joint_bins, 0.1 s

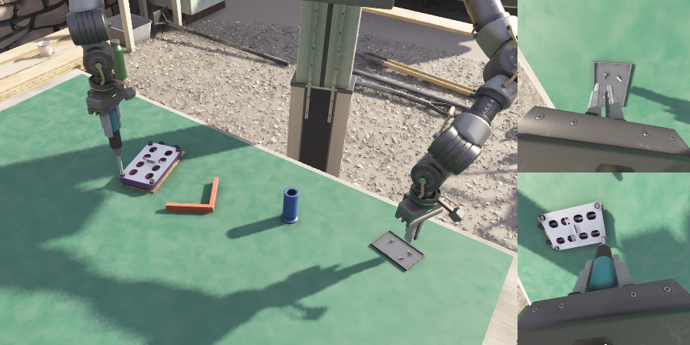R joints 82 62 -121 92 -52 -5 -148, 431 -501 196, 0 -1 -100, 100 -4 0, 33. L joints 50 35 -84 68 -60 -23 -19, 481 321 60, 0 0 -100, 70 -71 0, 8. Torso joints 945. Base. Camera 1385 147 926, -76 -19 -63, -25 97 2

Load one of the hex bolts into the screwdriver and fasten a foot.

128 128 128 128 128 128 128 0 128 128 128 128 128 128 128 21 128 128 128 128
